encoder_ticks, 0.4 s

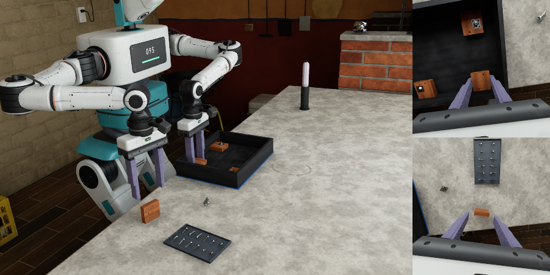R joints 91 77 -95 109 -91 86 47, 403 -396 100, 0 0 -100, -26 -97 0, 74. L joints 86 -1 -102 92 -95 79 -87, 360 -76 33, 0 0 -100, -1 -100 0, 51. Torso joints 315. Base. Camera 1050 -1151 637, -48 80 -38, 87 49 -5
3086,2924,965,3290,1012,3028,2585,74,3025,2038,890,3094,972,2942,1061,51,315,0,0,2048

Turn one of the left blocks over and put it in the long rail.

3085,2923,965,3290,1012,3028,2584,74,3013,2037,879,3095,963,2933,1060,40,315,0,0,2048
